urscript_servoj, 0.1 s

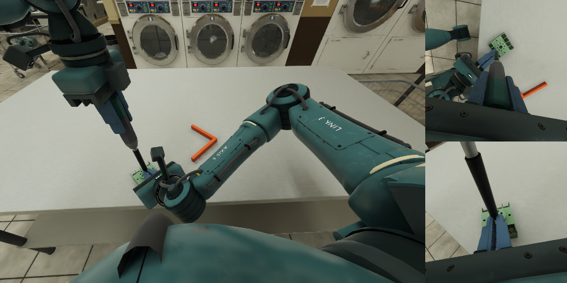R joints 81 13 -113 124 6 -79 -79, 403 75 60, 76 43 -49, 49 -87 0, 4. L joints 112 29 -90 100 -68 96 144, 412 77 243, -1 -2 -100, 95 -32 0, 28. Torso joints 285. Base. Head -17 46. Camera 106 -24 455, 66 -21 -72, -30 -95 0
servoj([1.4183, 0.2338, -1.9653, 2.1687, 0.1093, -1.3848, -1.3749]) # right
rq_move(246) # right
servoj([1.9593, 0.4992, -1.5665, 1.7538, -1.1833, 1.6773, 2.5210]) # left
rq_move(189) # left
set_torso([0.285])
set_base([0.000, 0.000, 0.0000])
set_head([-0.3053, 0.8012])

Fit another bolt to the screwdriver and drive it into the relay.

servoj([1.4179, 0.2349, -1.9663, 2.1730, 0.1019, -1.3883, -1.3739]) # right
rq_move(254) # right
servoj([1.9530, 0.5024, -1.5695, 1.7596, -1.1887, 1.6702, 2.5208]) # left
rq_move(255) # left
